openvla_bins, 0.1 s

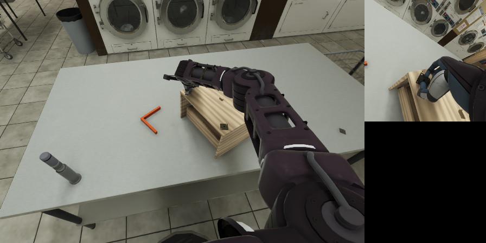R 30 -139 796, 1 62 79, 30 -75 59, 8, tips 14 25 91, 15 54 91, 5 38 53, -8 36 47, -18 35 43. Base. Head -26 51. Camera 735, 0 -62 -78

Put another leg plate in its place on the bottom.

128 129 129 128 128 128 0 128 127 128 128 129 128 128 128 128 128 128 128 128 128 128 128 128 128 128 128
